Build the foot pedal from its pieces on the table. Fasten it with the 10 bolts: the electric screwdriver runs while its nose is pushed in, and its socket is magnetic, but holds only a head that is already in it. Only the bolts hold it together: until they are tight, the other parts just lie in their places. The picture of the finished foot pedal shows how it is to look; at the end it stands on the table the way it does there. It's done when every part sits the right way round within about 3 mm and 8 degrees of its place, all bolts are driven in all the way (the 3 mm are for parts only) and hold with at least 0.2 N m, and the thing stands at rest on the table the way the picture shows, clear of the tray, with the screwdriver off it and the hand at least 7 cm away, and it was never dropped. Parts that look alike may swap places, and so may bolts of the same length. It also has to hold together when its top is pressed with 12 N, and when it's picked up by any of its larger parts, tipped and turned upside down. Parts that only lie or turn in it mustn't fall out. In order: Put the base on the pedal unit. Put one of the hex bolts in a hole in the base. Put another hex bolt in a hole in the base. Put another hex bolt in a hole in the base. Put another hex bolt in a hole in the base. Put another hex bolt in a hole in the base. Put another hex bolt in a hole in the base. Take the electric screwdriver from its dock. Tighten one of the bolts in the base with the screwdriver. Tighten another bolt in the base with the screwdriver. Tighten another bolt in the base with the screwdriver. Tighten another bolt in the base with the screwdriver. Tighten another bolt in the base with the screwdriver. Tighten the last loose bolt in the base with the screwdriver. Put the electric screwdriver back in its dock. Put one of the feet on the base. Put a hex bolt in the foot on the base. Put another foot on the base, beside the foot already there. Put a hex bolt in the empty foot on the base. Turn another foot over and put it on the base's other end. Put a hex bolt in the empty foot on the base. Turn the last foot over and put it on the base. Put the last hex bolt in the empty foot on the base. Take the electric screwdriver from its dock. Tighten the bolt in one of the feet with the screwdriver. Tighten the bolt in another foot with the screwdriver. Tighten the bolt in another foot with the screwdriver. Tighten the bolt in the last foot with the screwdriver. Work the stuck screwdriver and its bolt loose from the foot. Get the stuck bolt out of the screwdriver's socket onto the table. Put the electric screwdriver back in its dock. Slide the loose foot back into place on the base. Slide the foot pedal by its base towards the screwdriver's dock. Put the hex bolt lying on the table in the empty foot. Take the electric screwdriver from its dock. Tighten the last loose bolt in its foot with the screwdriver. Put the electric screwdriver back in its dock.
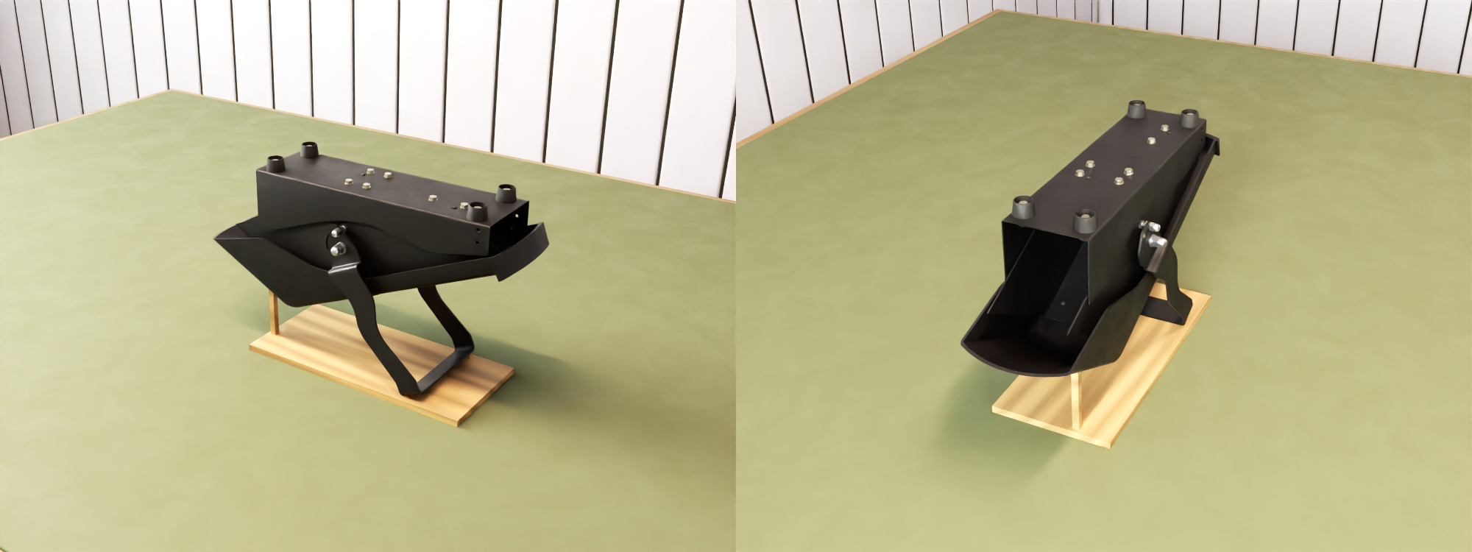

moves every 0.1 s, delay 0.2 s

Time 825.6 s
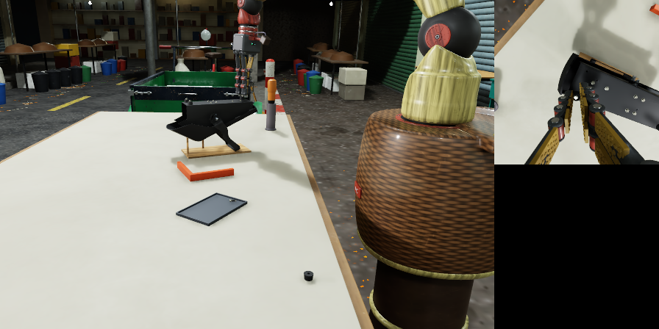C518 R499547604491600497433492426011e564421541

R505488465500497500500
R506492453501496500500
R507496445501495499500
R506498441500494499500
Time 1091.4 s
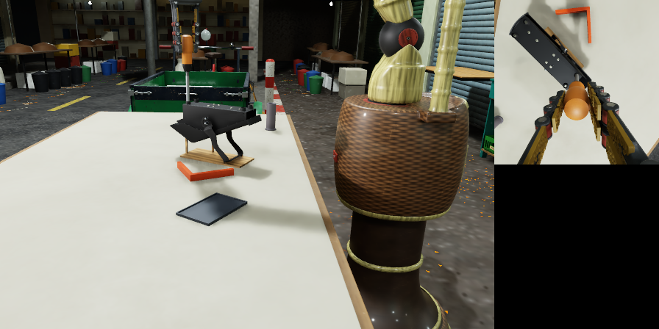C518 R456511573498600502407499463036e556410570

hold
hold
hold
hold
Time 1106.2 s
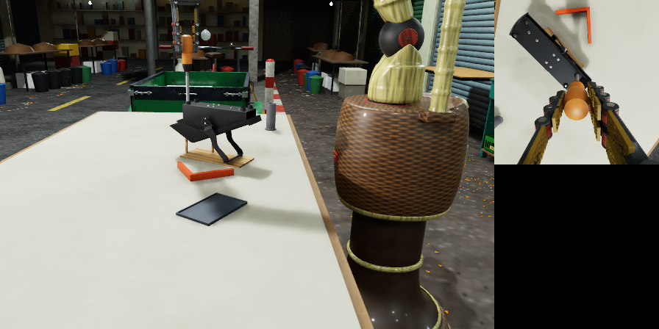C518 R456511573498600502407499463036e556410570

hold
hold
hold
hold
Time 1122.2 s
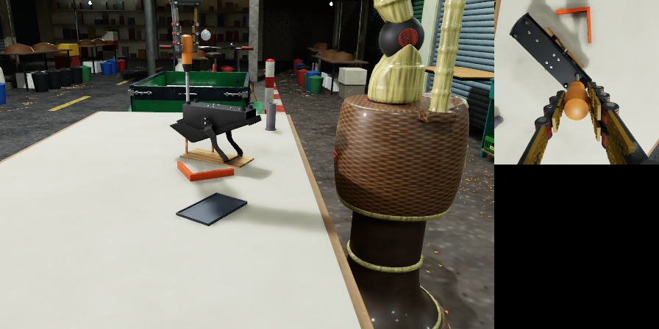C518 R456511573498600502407499463036e556411570

hold
hold
hold
hold
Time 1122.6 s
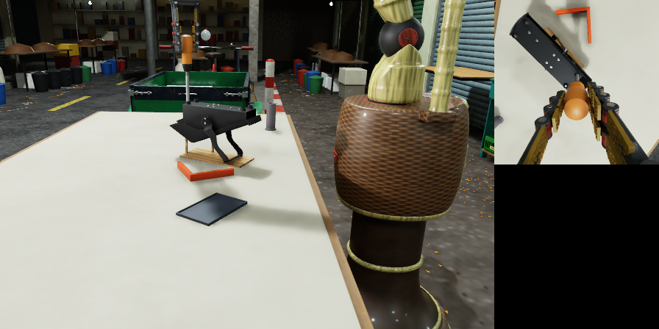C518 R456511573498600502407499463036e556411570

hold
hold
hold
hold
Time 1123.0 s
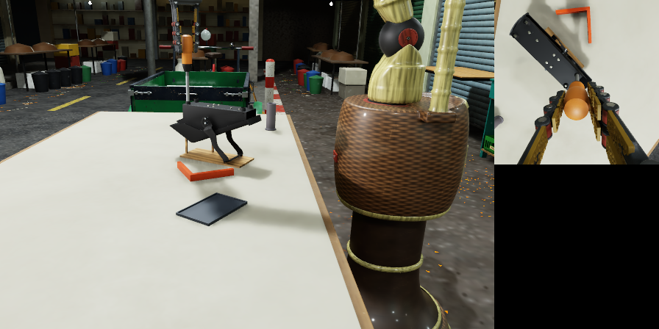C518 R456511573498600502407499463036e556411570

hold
hold
hold
hold
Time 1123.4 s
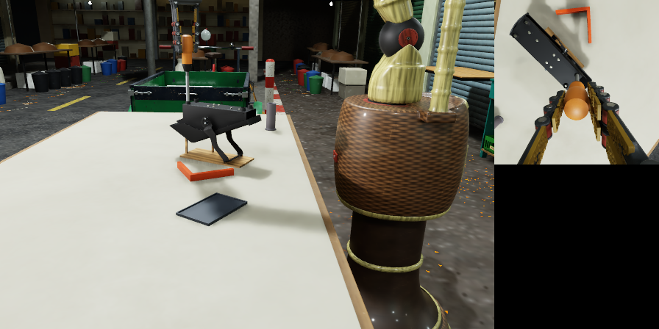C518 R456511573498600502407499463036e556411570

hold
hold
hold
hold
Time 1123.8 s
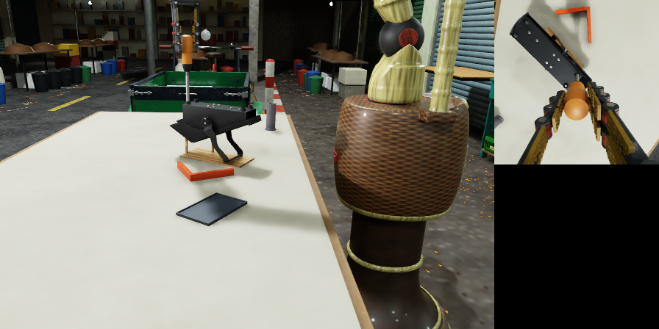C518 R456511573498600502407499463036e556411570

hold
hold
hold
hold
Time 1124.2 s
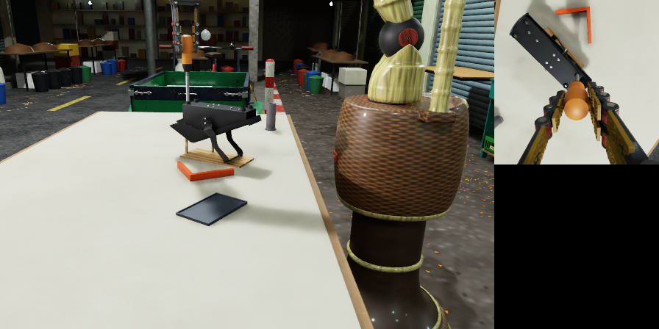C518 R456511573498600502407499463036e556411570

hold
hold
hold
hold
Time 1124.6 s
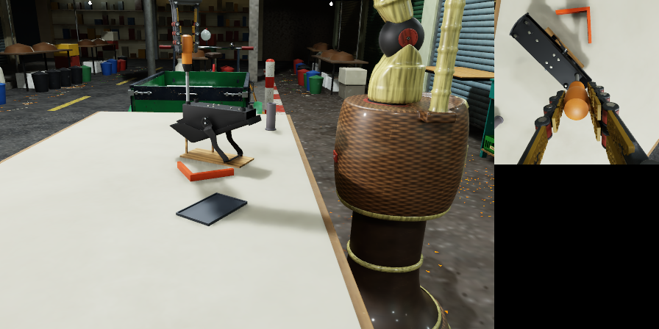C518 R456511573498600502407499463036e556411570

hold
hold
hold
hold
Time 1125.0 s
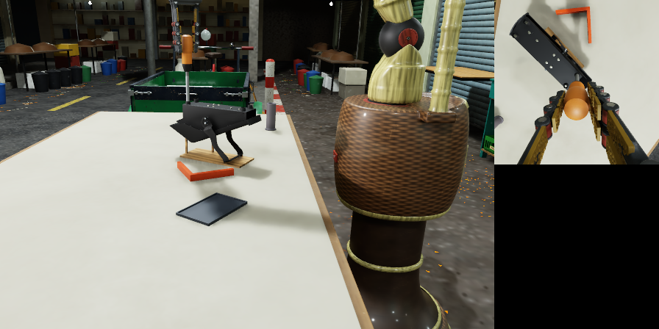C518 R456511573498600502407499463036e556411570

hold
hold
hold
hold
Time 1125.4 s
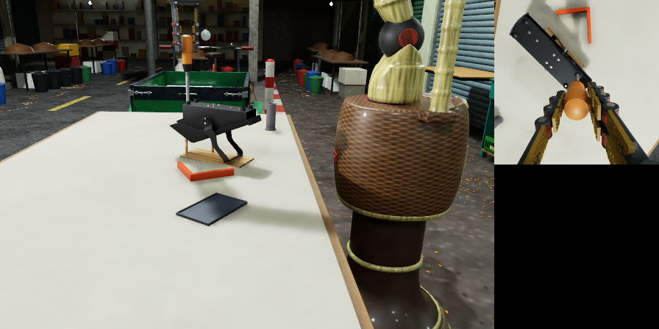C518 R456511573498600502407499463036e556411570

hold
hold
hold
R502497501
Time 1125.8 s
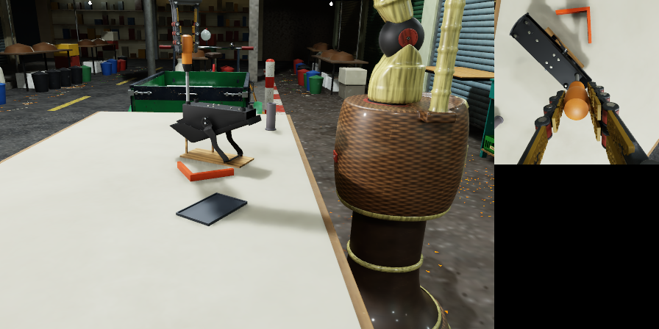C518 R456511573498600502407499463036e556411570

hold
R502498500
R502499500
hold
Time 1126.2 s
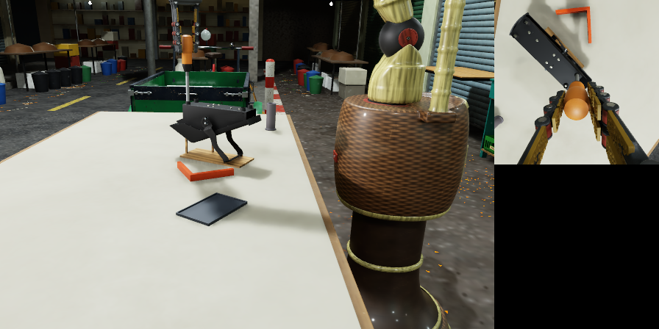C518 R456511573498600502407499463036e556411570

hold
R503499500
hold
hold
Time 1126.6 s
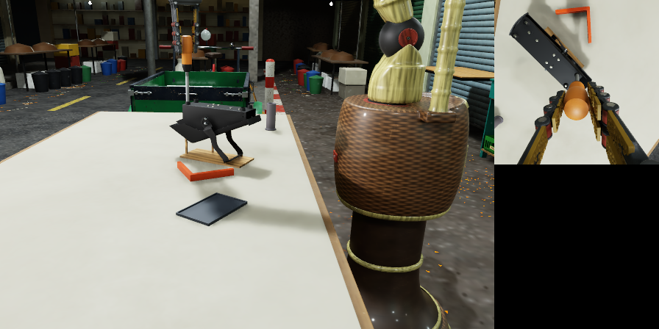C518 R456512573498600502407499463036e556411570

hold
hold
hold
hold
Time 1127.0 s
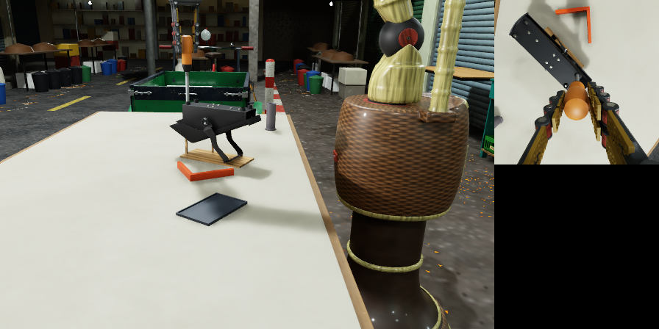C518 R456512573498600502407499463036e556411570

hold
hold
hold
hold
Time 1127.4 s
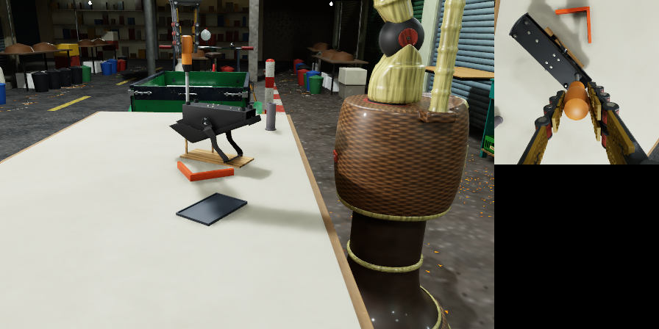C518 R456512573498600502407499463036e556411570

hold
hold
hold
hold
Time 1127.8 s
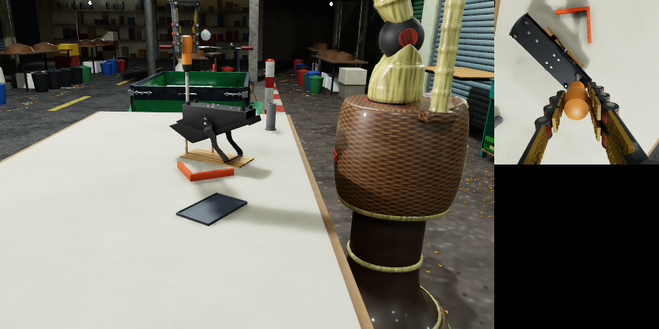C518 R456512573498600502407499463036e556411570

hold
hold
hold
hold
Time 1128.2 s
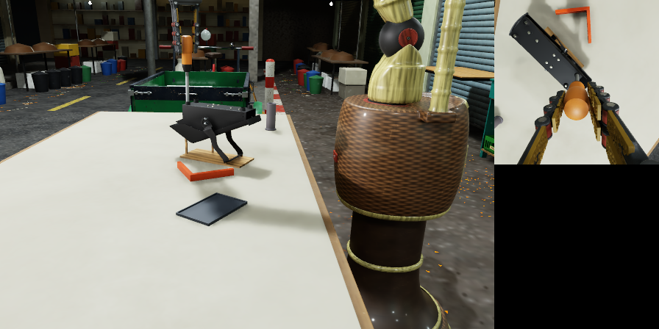C518 R456512573498600502407499463036e556411570

hold
hold
R503499501
hold
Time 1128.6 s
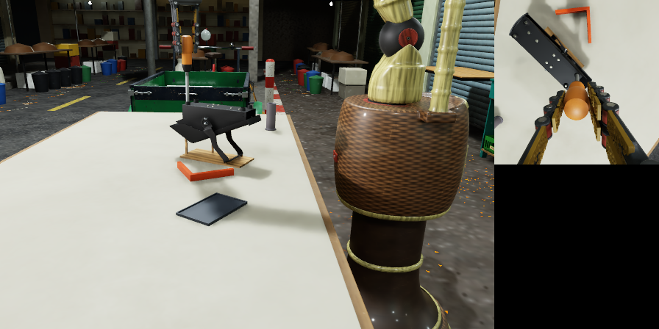C518 R456512573498600502407499463036e556411570

hold
hold
hold
hold
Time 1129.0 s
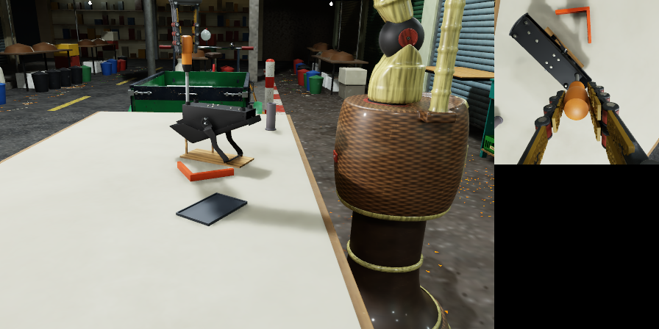C518 R456512573498600502407499463036e556411570

hold
hold
hold
hold
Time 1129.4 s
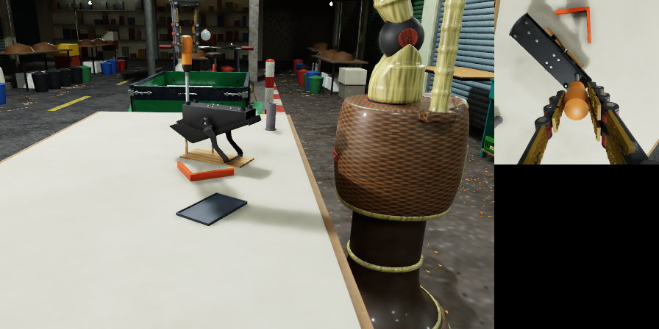C518 R456512573498600502407499463036e556411570

hold
hold
hold
hold
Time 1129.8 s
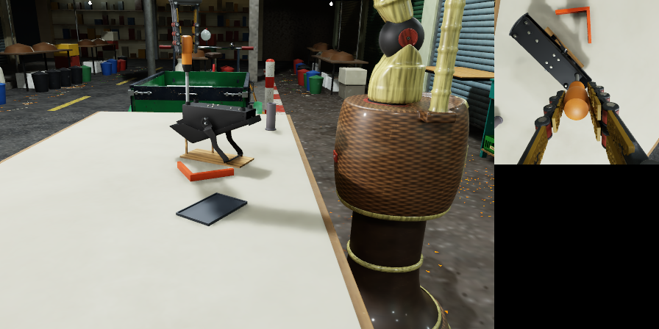C518 R456512573498600502407499463036e556411570

hold
hold
hold
hold
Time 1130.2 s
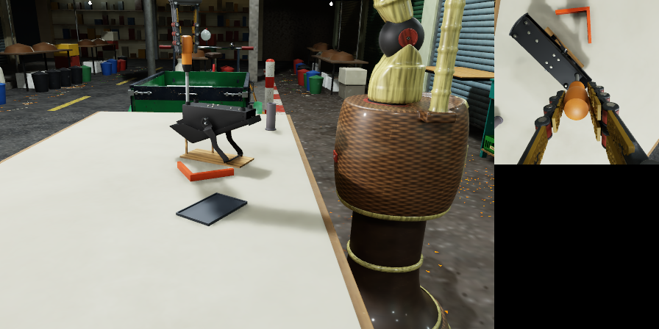C518 R456512573498600502407499463036e556411570

hold
hold
hold
hold
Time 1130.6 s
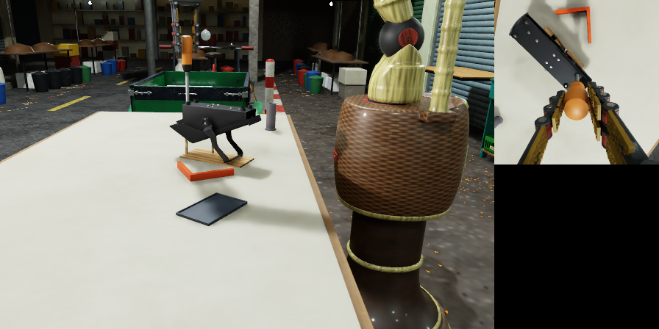C518 R456512573498600502407499463036e556411570

hold
hold
hold
hold
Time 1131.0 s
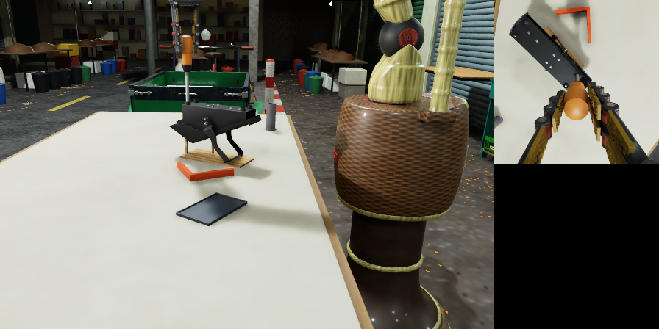C518 R456512573498600502407499463036e556411570

hold
hold
hold
hold
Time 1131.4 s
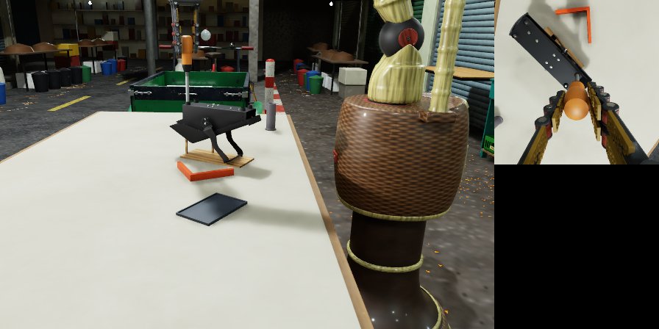C518 R456512573498600502407499463036e556411570

hold
hold
hold
hold
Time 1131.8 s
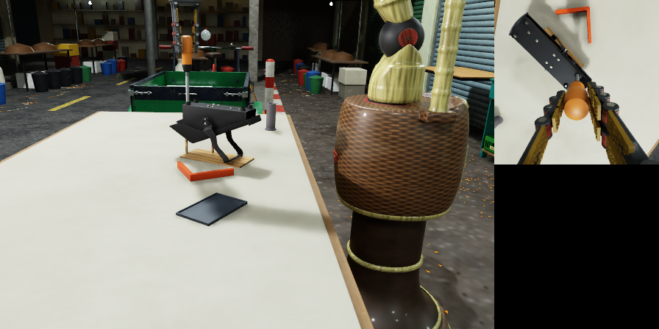C518 R456512573498600502407499463036e556411570

hold
hold
hold
hold
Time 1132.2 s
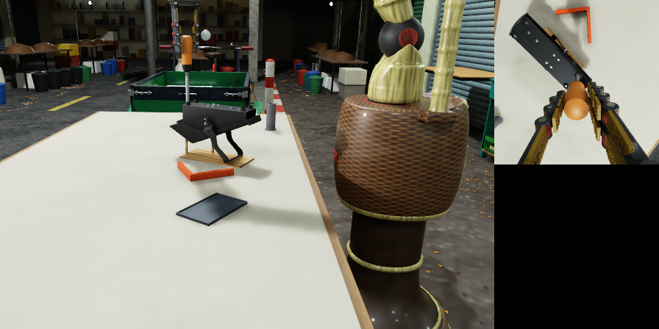C518 R456512573498600502407499463036e556411570

R503500501
hold
R503501500
R503501500
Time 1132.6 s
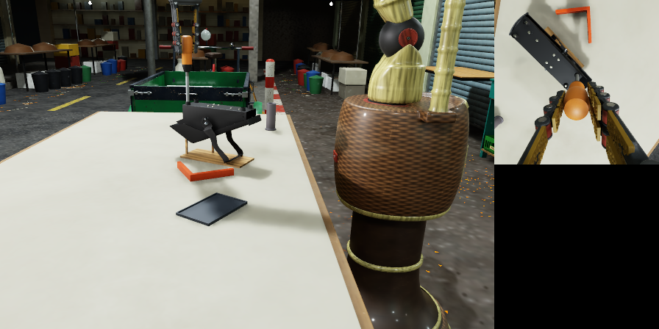C518 R456512573498600502407499463036e555411570

R503501500
hold
hold
hold
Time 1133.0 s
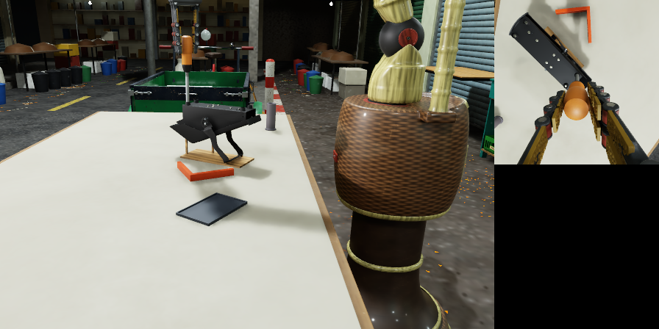C518 R456512573498600502407499463036e555411570

hold
hold
hold
hold
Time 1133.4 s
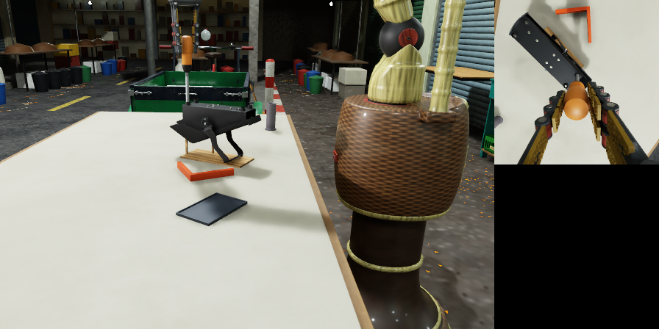C518 R456512573498600502407499463036e555411570

hold
hold
hold
hold
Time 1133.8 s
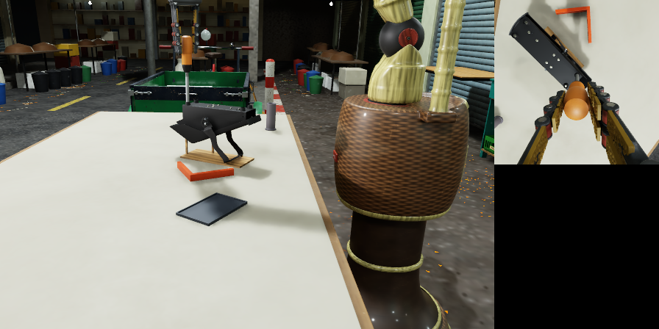C518 R456512573498600502407499463036e555411570

hold
hold
hold
hold
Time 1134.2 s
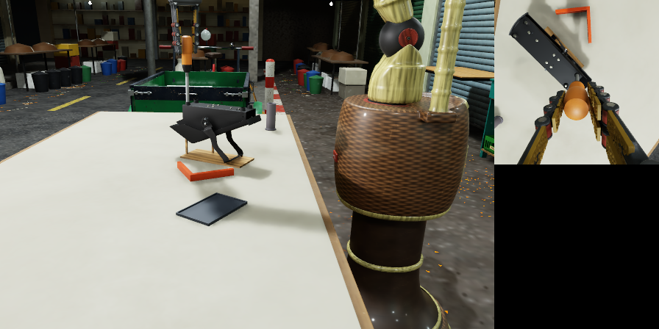C518 R456512573498600502407499463036e555411570

hold
hold
hold
R504501500
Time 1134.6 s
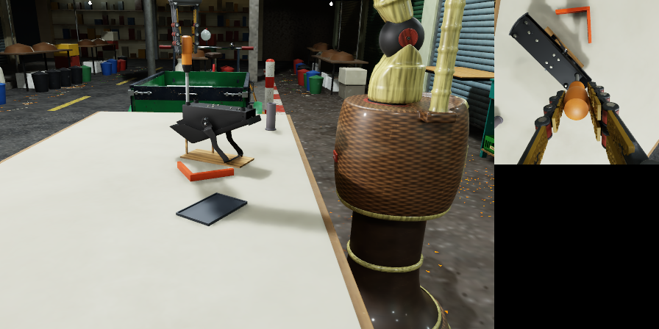C518 R456512573498600502407499463036e555411570

hold
R504501500500500500500
hold
hold
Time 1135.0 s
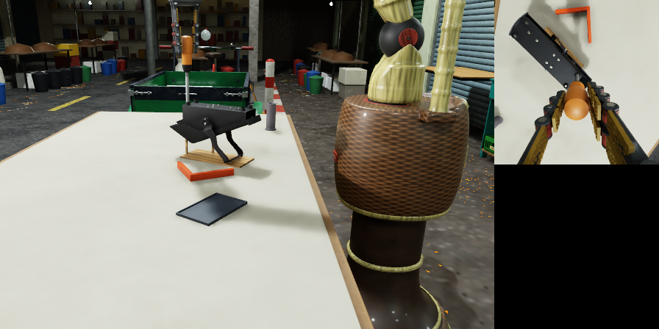C518 R456512573498600502407499463036e555411570

hold
hold
hold
hold
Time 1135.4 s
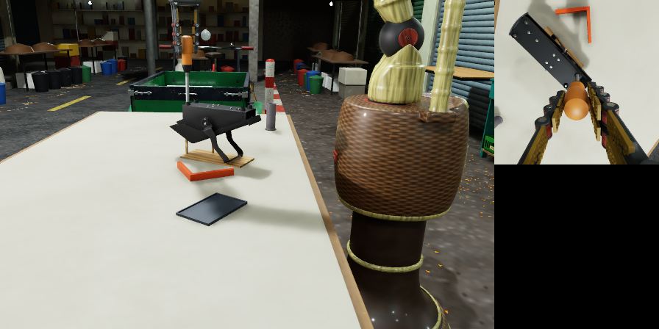C518 R456512573498600502407499463036e556411570

hold
hold
hold
hold
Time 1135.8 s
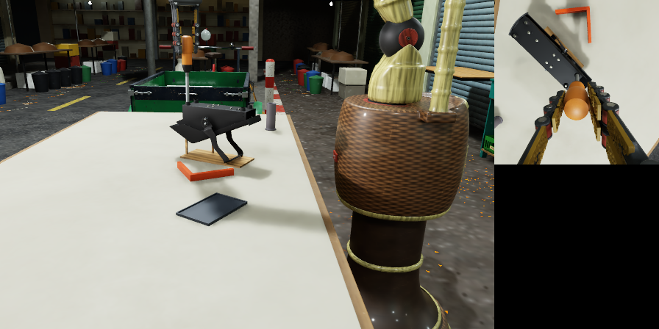C518 R456512573498600502407499463036e556411570

hold
hold
hold
hold
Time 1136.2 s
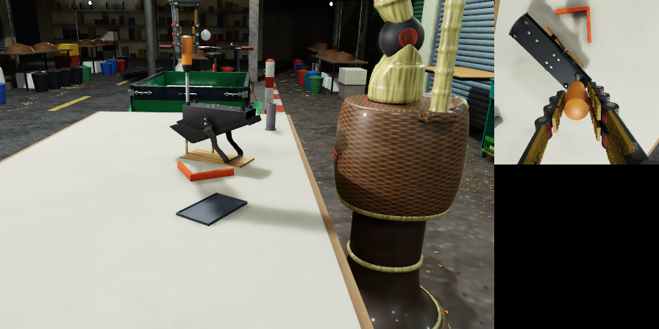C518 R456512573498600502407499463036e556411570

hold
hold
hold
hold
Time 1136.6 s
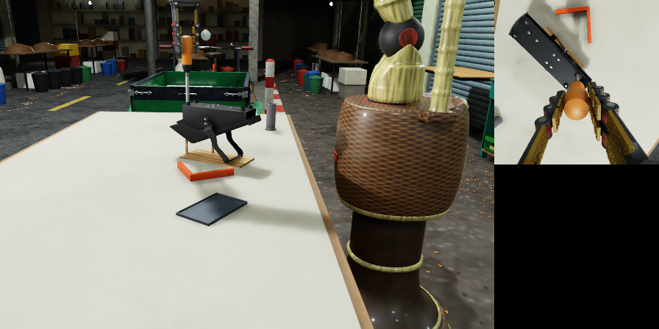C518 R456512573498600502407499463036e556411570

hold
hold
hold
hold
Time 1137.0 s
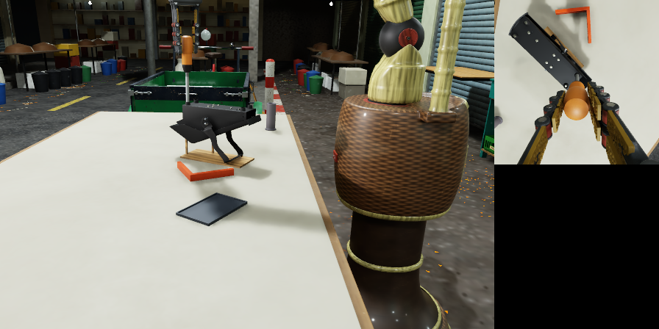C518 R456512573498600502407499463036e556411570

hold
R504501500
R504502500501500500500
hold
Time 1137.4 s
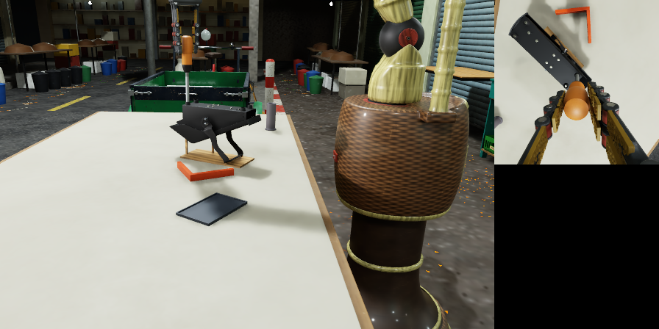C518 R456512573498600502407499463036e556411570

R504502500
hold
hold
hold
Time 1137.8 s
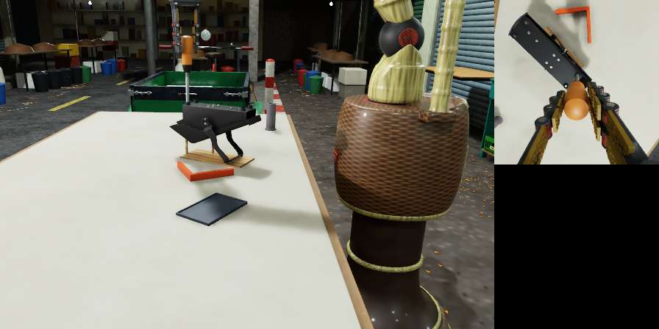C518 R456512573497600502407498463036e556411570

hold
hold
hold
hold
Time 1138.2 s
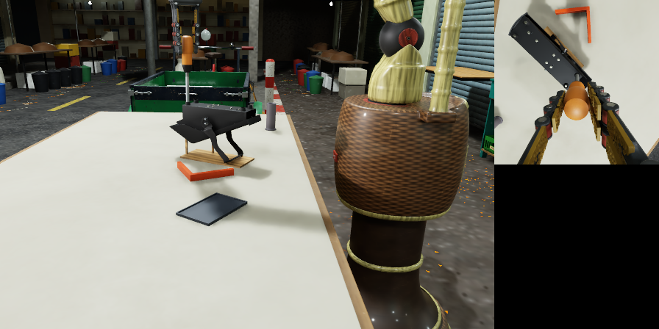C518 R456512573497600502407498463036e556411570

R504502500
hold
hold
hold
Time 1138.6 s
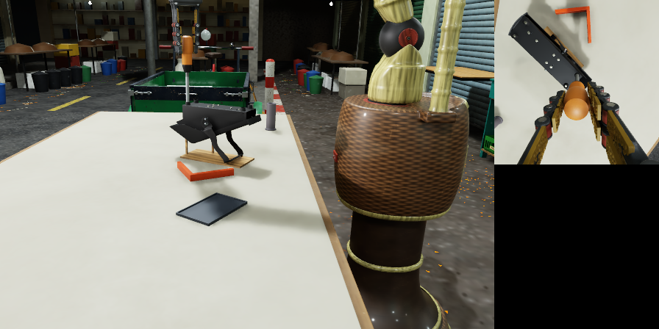C518 R456512573497600502407498463036e556410570

hold
hold
hold
hold
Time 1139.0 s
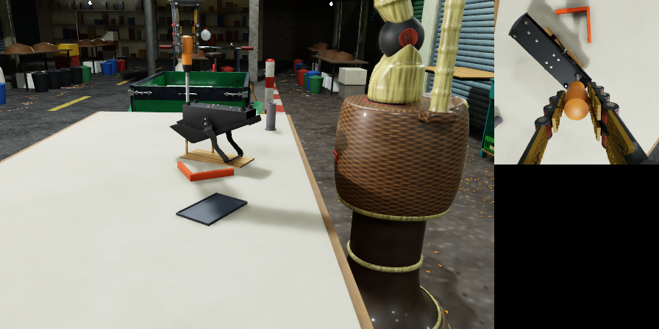C518 R456512573497600502407498463036e556410570

hold
hold
R504502500501500500500
R505502500
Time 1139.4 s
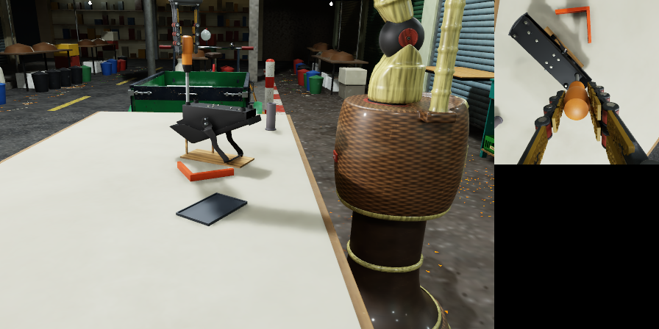C518 R456512573497600502407498463036e556410570

R505502499501500501500
hold
hold
hold
